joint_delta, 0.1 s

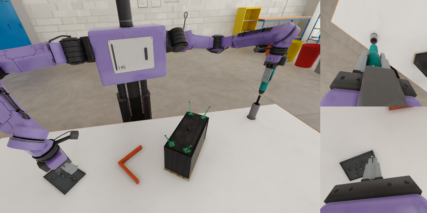R joints 99 77 54 112 -65 -75 110, 399 -332 836, -10 18 -98, 85 52 1, 2. L joints 131 107 65 93 -52 -133 55, 343 633 1017, 0 0 -100, 33 -94 0, 37. Torso joints 776. Base. Camera 824 -102 1334, -79 25 -56, 33 94 -4

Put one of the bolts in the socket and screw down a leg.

R488431537443732476440498 L470471586503601393595464 B500500500
